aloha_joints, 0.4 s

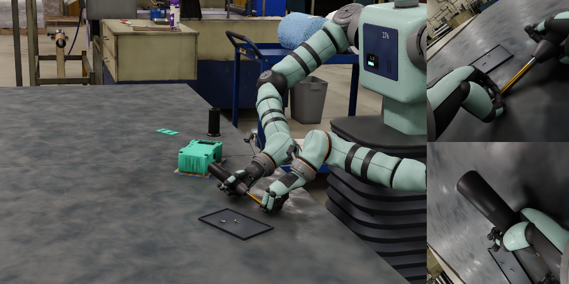R joints 62 14 -89 78 5 -64 -81, 539 87 44, 84 53 13, 23 -13 -96, 0, tips 13 46 99, 20 41 104, 4 29 101. L joints 17 33 -41 114 21 -93 117, 440 165 -4, 17 -22 -96, -86 -51 -4, 0, tips 15 -34 88, 16 -46 90, 6 -37 57. Torso joints 247. Base. Camera 919 1483 566, -24 -93 -27, -97 24 3
[0.297, 0.569, -0.711, 1.985, 0.373, -1.629, 2.037, 0.00, 0.015, -0.034, 0.088, 0.016, -0.046, 0.090, 0.006, -0.037, 0.057, 1.075, 0.249, -1.552, 1.360, 0.088, -1.125, -1.410, 0.00, 0.013, 0.046, 0.099, 0.020, 0.041, 0.104, 0.004, 0.029, 0.101, 0.247, 0.000, 0.000, 0.000]

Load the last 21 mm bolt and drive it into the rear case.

[0.299, 0.567, -0.715, 1.974, 0.368, -1.620, 2.039, 0.00, 0.014, -0.035, 0.089, 0.016, -0.044, 0.090, 0.006, -0.037, 0.058, 1.061, 0.226, -1.543, 1.350, 0.078, -1.147, -1.392, 0.00, 0.013, 0.040, 0.102, 0.018, 0.036, 0.102, 0.005, 0.035, 0.104, 0.247, 0.000, 0.000, 0.000]
